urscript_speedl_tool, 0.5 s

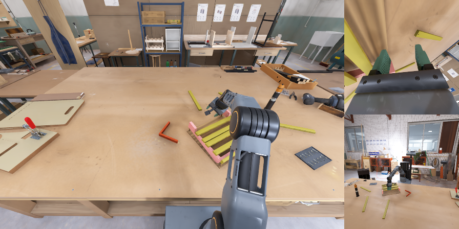R 272 517 653, -14 85 51, -68 -46 57, 60. Base. Camera 1382, 0 65 76, 100 0 0

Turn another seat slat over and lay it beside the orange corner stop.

speedl(in_tool([-0.025, 0.050, 0.042, -0.21, -0.06, 1.17]), a=5)
rq_move(92)
set_base([0.000, 0.000, 0.000])
